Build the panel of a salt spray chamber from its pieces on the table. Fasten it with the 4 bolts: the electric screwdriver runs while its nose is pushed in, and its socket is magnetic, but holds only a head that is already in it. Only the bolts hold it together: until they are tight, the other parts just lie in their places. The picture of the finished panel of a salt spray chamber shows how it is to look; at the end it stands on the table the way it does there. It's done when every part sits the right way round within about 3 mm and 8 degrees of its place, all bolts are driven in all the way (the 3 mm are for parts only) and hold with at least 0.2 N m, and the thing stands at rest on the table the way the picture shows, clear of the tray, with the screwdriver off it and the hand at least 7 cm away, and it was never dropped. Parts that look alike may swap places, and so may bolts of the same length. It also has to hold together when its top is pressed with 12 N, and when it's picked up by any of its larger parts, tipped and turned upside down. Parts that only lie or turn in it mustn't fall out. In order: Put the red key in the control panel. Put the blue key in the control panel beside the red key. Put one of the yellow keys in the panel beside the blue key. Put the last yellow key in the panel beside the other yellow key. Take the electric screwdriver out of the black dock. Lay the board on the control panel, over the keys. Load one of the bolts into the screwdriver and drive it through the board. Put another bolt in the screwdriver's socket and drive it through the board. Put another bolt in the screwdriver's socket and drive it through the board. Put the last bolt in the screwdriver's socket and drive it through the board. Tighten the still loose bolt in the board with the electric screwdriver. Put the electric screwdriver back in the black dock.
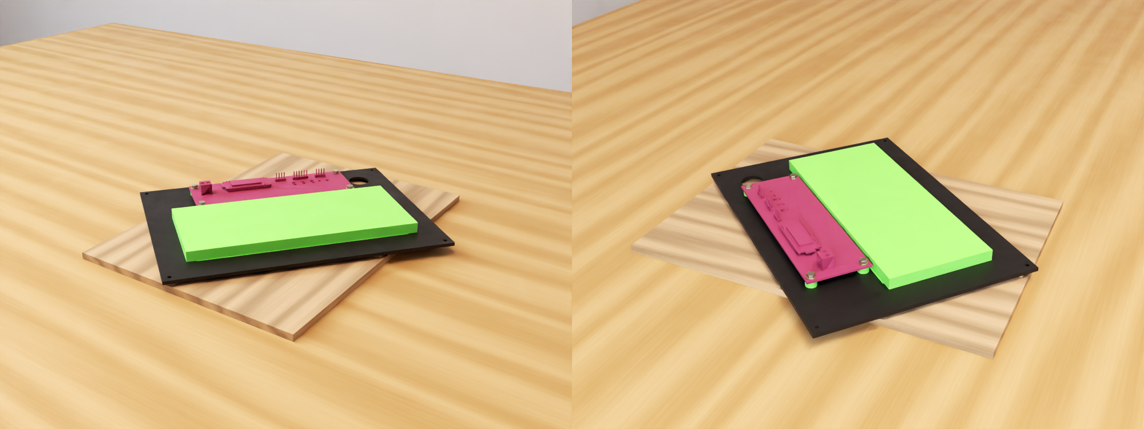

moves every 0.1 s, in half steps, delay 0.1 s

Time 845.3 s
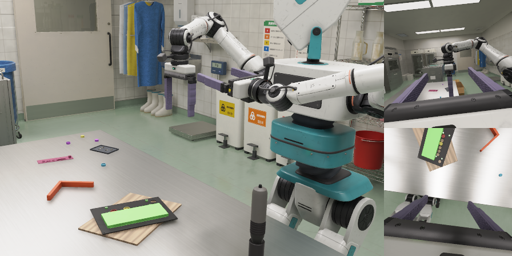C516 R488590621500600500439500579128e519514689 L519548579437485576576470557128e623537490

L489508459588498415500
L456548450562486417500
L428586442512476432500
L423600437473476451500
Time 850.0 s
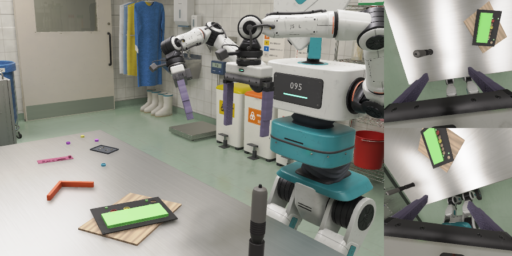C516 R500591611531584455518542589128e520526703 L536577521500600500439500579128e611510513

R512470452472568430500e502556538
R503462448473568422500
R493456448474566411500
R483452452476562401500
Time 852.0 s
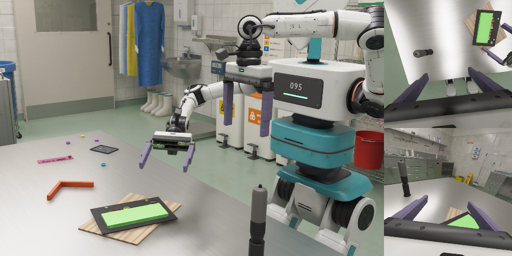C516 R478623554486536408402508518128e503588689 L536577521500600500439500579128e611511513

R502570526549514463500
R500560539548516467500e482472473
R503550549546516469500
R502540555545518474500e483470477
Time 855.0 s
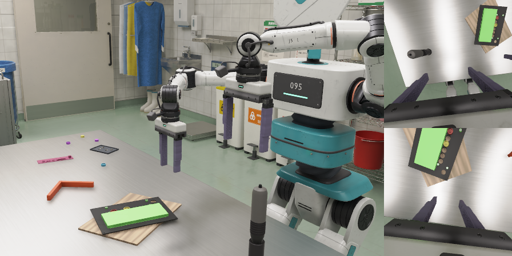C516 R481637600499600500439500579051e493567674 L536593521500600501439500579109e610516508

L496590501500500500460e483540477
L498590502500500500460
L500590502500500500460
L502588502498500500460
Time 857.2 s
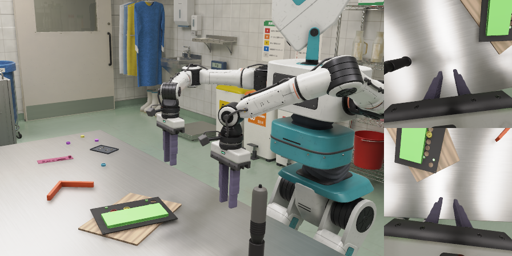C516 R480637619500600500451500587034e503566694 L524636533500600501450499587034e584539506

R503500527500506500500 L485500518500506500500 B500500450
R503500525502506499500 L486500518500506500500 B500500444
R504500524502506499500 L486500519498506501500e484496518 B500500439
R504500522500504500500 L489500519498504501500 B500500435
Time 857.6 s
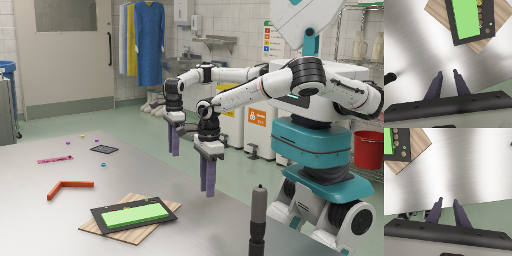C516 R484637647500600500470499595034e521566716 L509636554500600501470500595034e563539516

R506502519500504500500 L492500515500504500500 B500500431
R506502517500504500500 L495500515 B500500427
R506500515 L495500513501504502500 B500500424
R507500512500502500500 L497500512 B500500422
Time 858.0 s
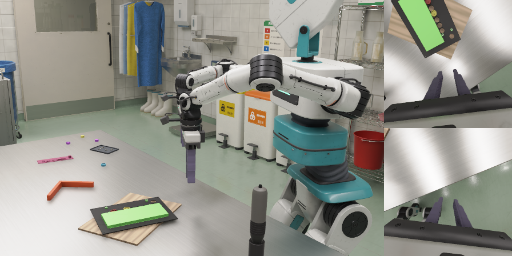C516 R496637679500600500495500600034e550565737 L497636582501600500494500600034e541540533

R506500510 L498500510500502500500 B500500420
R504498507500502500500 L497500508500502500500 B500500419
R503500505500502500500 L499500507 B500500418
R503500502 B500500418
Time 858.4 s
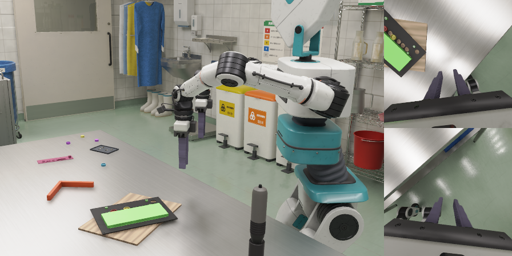C516 R517637708500600500521500598034e584565750 L492636615501600500521500598034e522541556

B500500419
B500500420
R498500499 B500500421
R496500498 L500498496 B500500424
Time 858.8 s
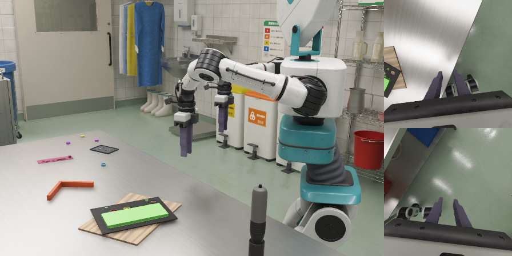C516 R543637730500600500545500589034e619565754 L496636646501600500545500590034e511541581

R493500495 L498498493 B500500427
R491498495501498498500 L495500490500498500500 B500500430
R489500495500496498500 L494500488500496500500 B500500434
R487500496500496500500 L494500489 B500500438
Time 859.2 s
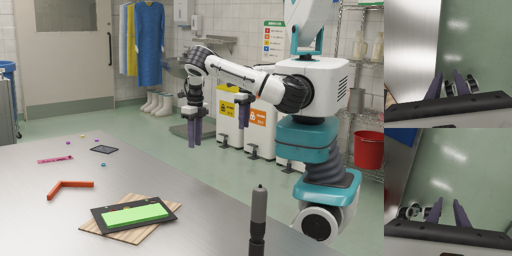C516 R569637742500600500563500578034e646565750 L505636670501600500563500578034e505540603

R485500494500496500500 L492500487502496500500 B500500443
R481500493500496500500 L491500483500496500500 B500500448
R478500493500496500500 L491500482500496500500 B500500454
R478500496500496500500 L488500482500494500500e496490486 B500500461
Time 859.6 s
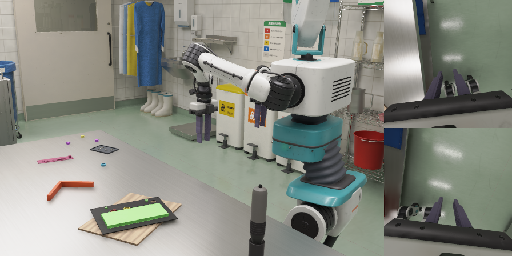C516 R588637748500600500573500568034e664566744 L514636685500600500573500568034e503540618

R476500495500494500500 L487500483500494500500 B500500467
R474498494500494500500 L487500481500494500500 B500500473
R473498494500494500500 L484500479500494500500 B500500480
R473500495500494500500 L484500480500494500500 B500500487
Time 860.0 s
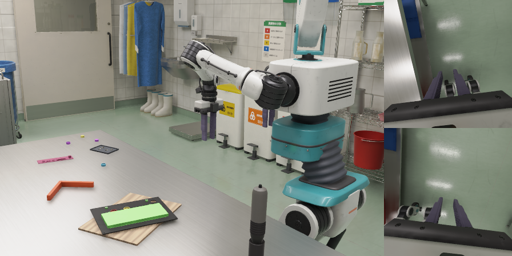C516 R595637749500600500577500564034e669566741 L518636691500600500577500564034e502538625

R473500495502494500500 L485500480500494500500 B500500494
R473500496502494500500 L485500480500494500500 B502500498
R475500497500496500500 L488500484 B508500500
R484500498 L493502491500498500500 B516500500
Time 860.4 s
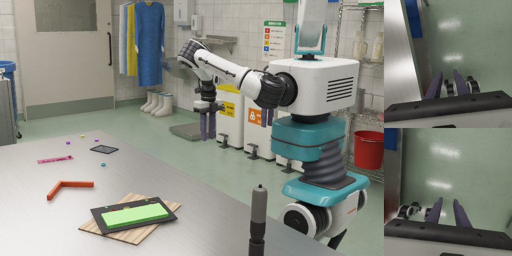C516 R591636749500600501575499566034e664566743 L516636688500600500575500566034e498537623

R490502499500498500500 L494502497 B523500500
B530500500
B537500500
R500502502 B543500500
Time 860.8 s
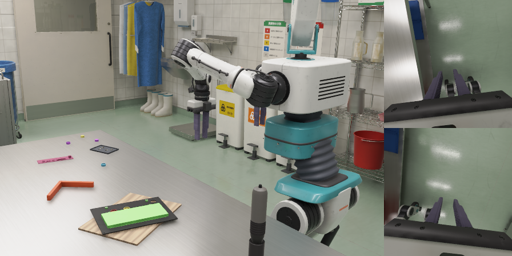C516 R582636757500600501574499567034e654566752 L507636696500600500574500567034e489537631

R500502502 B548500500
B553500500
B558500500
B562500500
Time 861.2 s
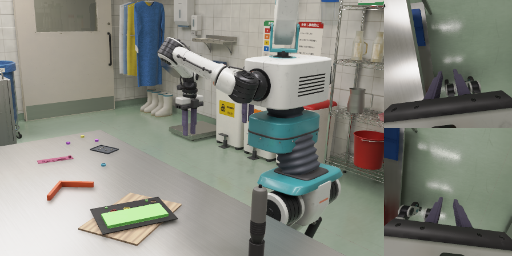C516 R567637773500600501574499567034e639566770 L492636712500600500574500567034e474537649

B565500500
B567500500
B568500500
B569500500
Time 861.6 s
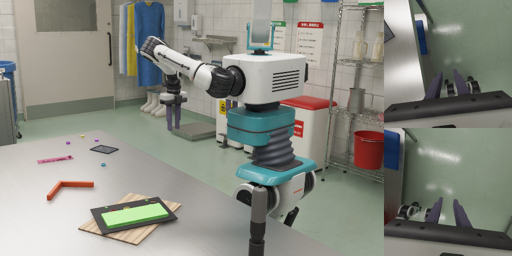C516 R547637795500600501574499567034e619566792 L473636734500600500574500567034e454537671

B570500500
B570500500
B568500500
B565500500
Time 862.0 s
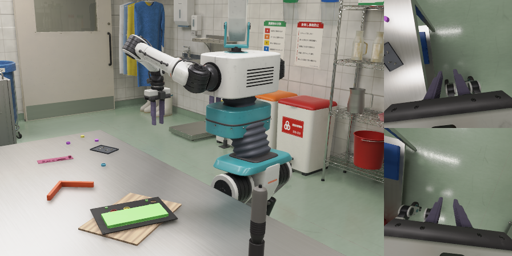C516 R526637819500600501574499567034e598566815 L452636757500600500574500567034e433537694

B562500500
B559500500
B555500500
B550500500
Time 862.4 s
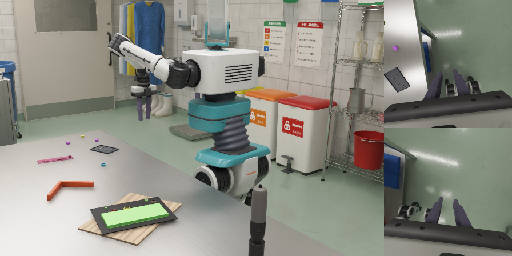C516 R508637839500600500574499567034e580566835 L433636778500600500574500567034e415537714

B544500500
B538500500
B532500500
B525500500
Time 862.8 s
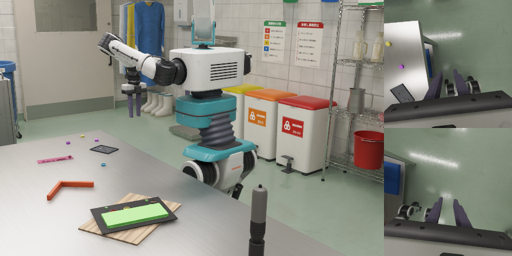C516 R495637853500600500574499567034e568566848 L421636792500600500574500567034e403537727

B518500500
B511500500
B504500501
R496500499 L499500494500498500500 B500500506
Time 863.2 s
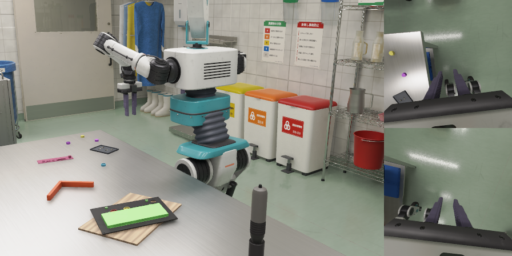C516 R490637858501600500574499567034e565567852 L416636797500600500574500567034e400537731

R487498496500498500500 L494500489500496500500 B499500514
R477500495500494500500 L485500482500494500500 B500500523
R469500492500492500500 L481500476500494500500 B501500532
R465500489500492500500 L483500472500492500500e493490475 B501500541
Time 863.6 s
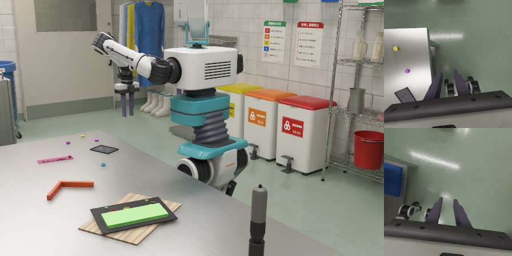C516 R480637855500600500569500573034e552567855 L411636788500600500568500573034e398537719

R465500488500492500500 L486500471500492500500 B500500549
R468500487500494500500 L487500472500494500500 B500500555
R472498488500494500500 L488500474500494500500 B500500562
R475500487500494500500 L491500476500494500500 B500500567
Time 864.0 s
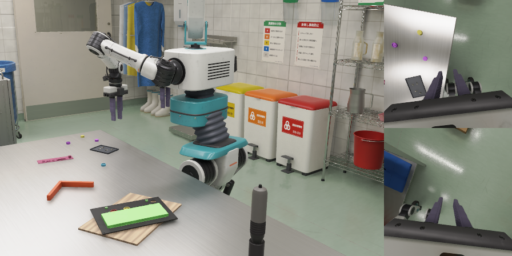C516 R453637845501600500552500586034e522567858 L400636764500600500551500586034e400535693

R477500486502494502500 L494500477500494500500 B500500572
R484500487502496502500e483492495 L497500479500496500500 B500500575
R486500489500496500500 L497500483500496500500e503496488 B500500578
R490498491 L499498487 B500500579
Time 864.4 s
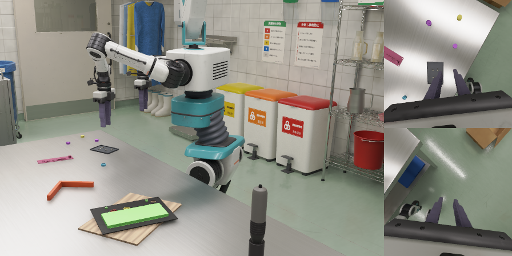C516 R424637824500600501527499596034e487566853 L393636732500600501527499596034e412535663

R494500494 L500498494498498499500 B500500579
B500500578
L500500500500500500500 B500500577
R502498504 L501500503 B500500574
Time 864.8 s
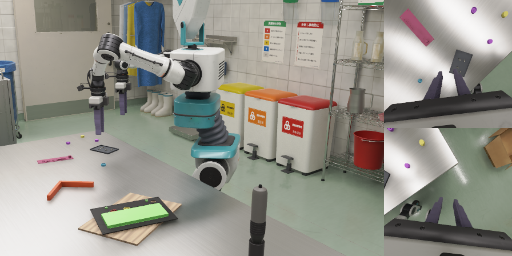C516 R401637797500600500502500600034e456566842 L396636701500600500501500600034e430534639

R506498509 L497500508500502500500 B500500569
R507500515499502502500 L495500514500504500500 B500500564
R508500519499504502500 L496500517500504500500 B500500558
R509500519500506500500 L493500520500504500500 B500500551
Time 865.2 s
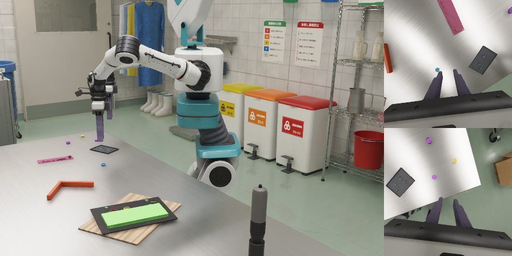C516 R390637774500600500482500598034e436566830 L403636678500600501482499598034e448535625

R509500523500506500500 L490500521500506500500 B500500544
R509500527500506500500 L489500524499506499500 B500500536
R509500532500506500500 L488500526499506498500 B500500528
R510500534500508500500 L487500529500508500500 B500500519
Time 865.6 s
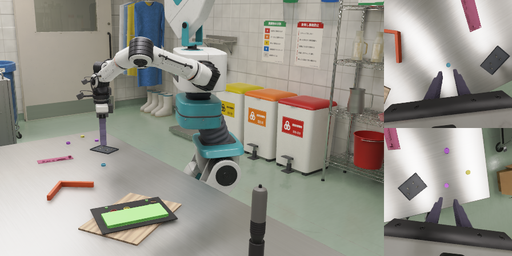C516 R386637763500600500474500597034e427566825 L407636669500600500474500597034e456536622

R512500534500508500500 L485500530501508502500 B500500509
R511500537500508500500 L483500531500508500500e483498526
R509502531500506500500 L486500528498506501500
R506502521500504500500 L492500519498504501500
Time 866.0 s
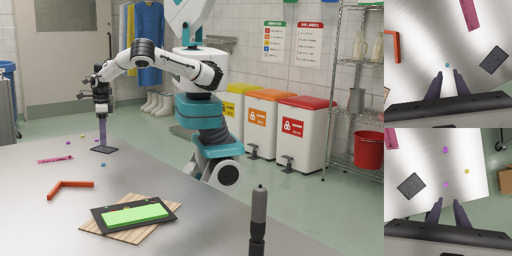C516 R387636767499600500478500597034e430566830 L405636672500600500477500597034e454536627

R505500509
L498500501
hold
hold
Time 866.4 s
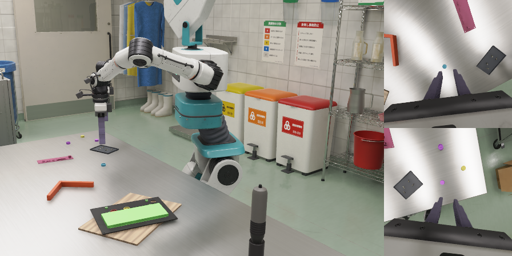C516 R388637769499600500479500598034e431566831 L404636674500600500478500598034e453537628

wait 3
R497500500 L500504500
R487502503 L502516496
R474506505 L501534492e496530488
R458510508 L502558486
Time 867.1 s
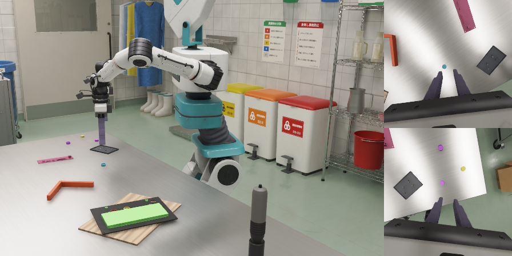C516 R386637769499600500479500598034e430566830 L405639674500600500479500598034e453540626

R439514509 L504572482
R420518511 L503558485e496548485
R411522513 L501538492
R410526514 L499518496e500524490
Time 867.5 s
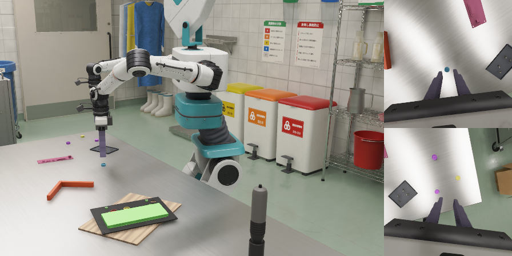C516 R371641772500600500479500598034e425569822 L405652670500600500478500598034e452549624

R415532515 L499504498
R439546512
R464554505
R486544501
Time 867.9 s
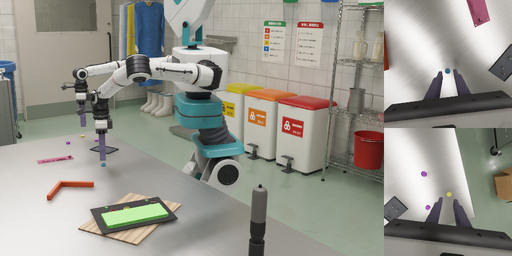C516 R356649775501600500479500598034e420573811 L405653670500600500478500598034e452551623

R497526500
R500512500
hold
hold
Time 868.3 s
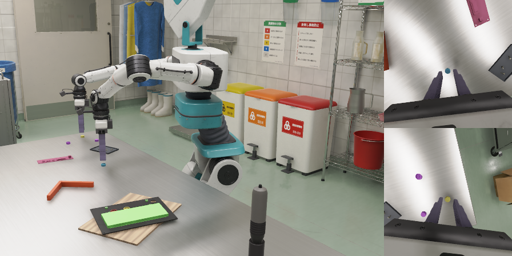C516 R355654775499600500479500598034e420575811 L405653670500600500478500598034e452551623

hold
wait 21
L500502500
L500508500
L497514500
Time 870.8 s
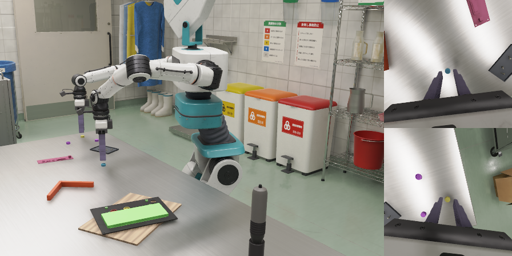C516 R355654775499600500479500598034e420574811 L405654670500600500478500598034e452551623

L496520498
L498526497
L499528498
L497524500
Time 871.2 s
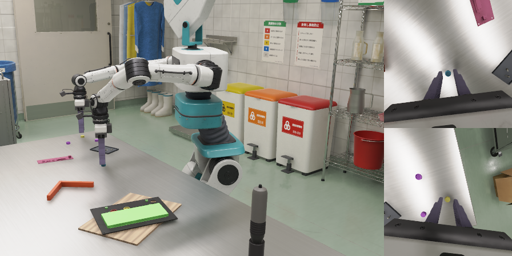C516 R355654775499600500479500598034e420574811 L404659670500600500478500598034e450555624

L497518500
L500512500
hold
L503506500
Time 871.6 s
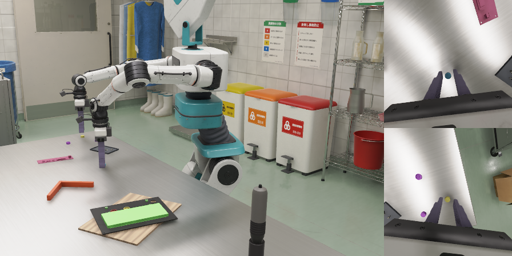C516 R355654775499600500479500598034e420574811 L404661670500600500479500598034e450556624

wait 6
L502500499
L502492499500502500481
L500490500
L500494500500500500500
hold
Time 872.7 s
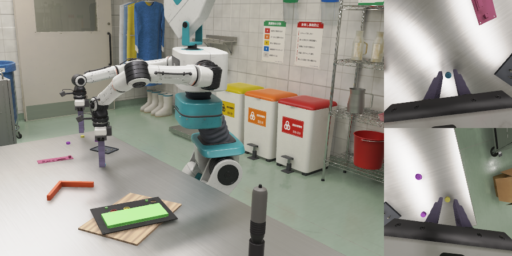C516 R355654775499600500479500598034e420574811 L404660670499600500479500598034e451555624

hold
hold
hold
L500500500500500500494
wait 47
E507500
E528503
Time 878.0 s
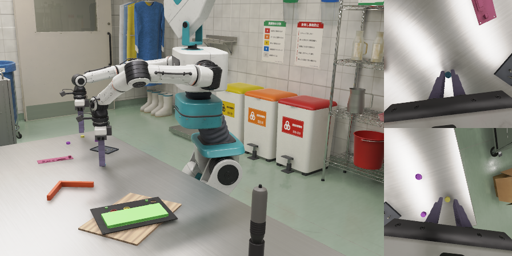C516 R355654775499600500479500598034e420574811 L404660670500600500479500598019e451555624

E560507
E593511
E617514
E628515
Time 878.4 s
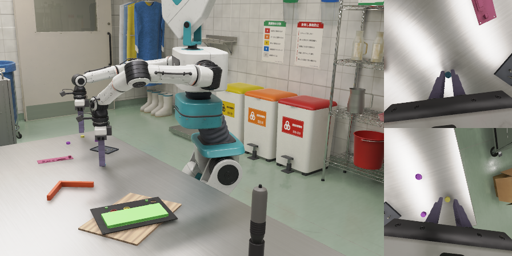C516 R355654775499600500479500598034e420574811 L404660670500600500479500598019e451555624

E623515
E602512
E569508
hold
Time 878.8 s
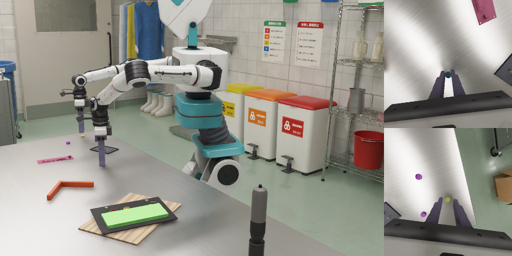C516 R355654775499600500479500598034e420574811 L404660670500600500479500598019e451555624

hold
hold
hold
hold
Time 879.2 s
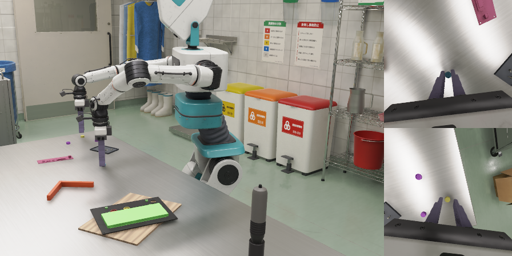C516 R355654775499600500479500598034e420574811 L404660670500600500479500598019e451555624

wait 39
R500502500 L500496502
R502508498 L500486502e499486504
R502514498 L500470500
R502520498 L501446494
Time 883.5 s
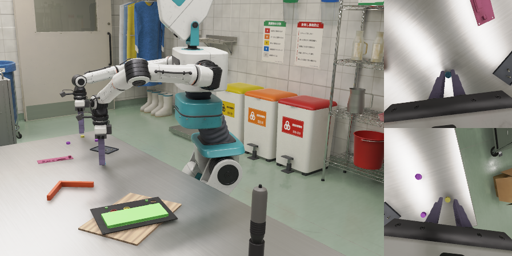C516 R355656774499600500479500598034e420575810 L404657670499600500479500598019e451553624

R502524498 L506432481500504498500
R502522498 L516434456500516498500
R502518500 L524448436500526498500e548470447
R502514500 L533470415500530500500
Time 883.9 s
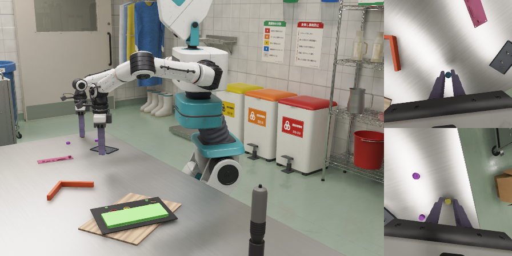C516 R356661774499600500479500598034e420577810 L407643661500600501490499600019e459546615

R500510500 L535490405498534500500
L535498405498534498500
R498502500 L533500405498534498500
L533498405500536500500e571522448
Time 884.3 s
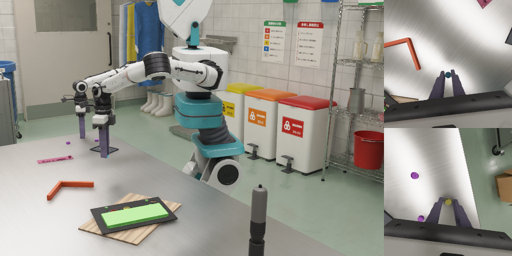C516 R356662774499600500479500598034e420578809 L415641640500600501516499599019e473547601

Re498494498 L533498405500536500500
L533500407498534500500
R500502500500500500500 L533502407498534500500
L535504407498536500500
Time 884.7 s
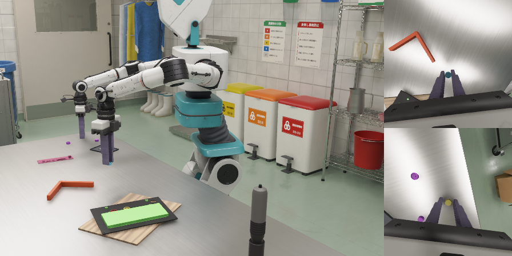C516 R356662774499600500479500598034e420577809 L422641619500600501542499591019e489551592

L533500407498536500500e562530477
L533496405498534500500
L535496405500534500500
L533496407500536500500
